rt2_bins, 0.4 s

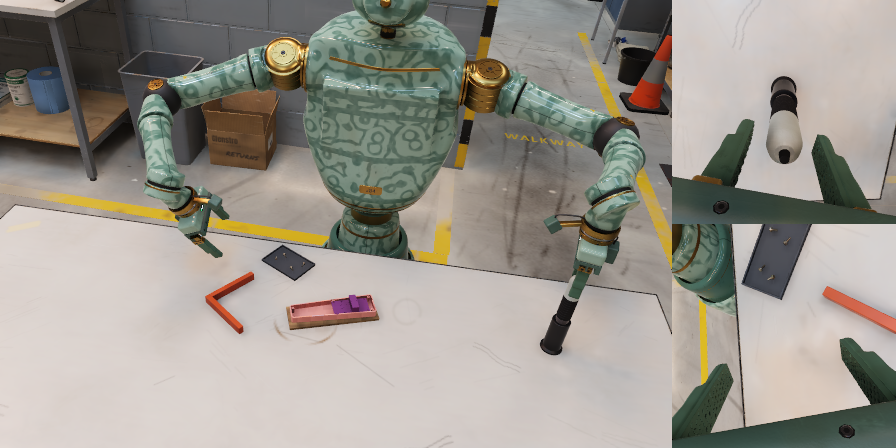R 379 -334 865, -34 41 -85, 94 13 -31, 98. L 480 453 957, 0 0 -100, -97 26 0, 54. Base. Camera 1409 75 1739, -79 -10 -61, -16 99 5

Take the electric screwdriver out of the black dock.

0 128 128 128 128 128 128 28 128 128 108 128 128 128 130 128 128 128
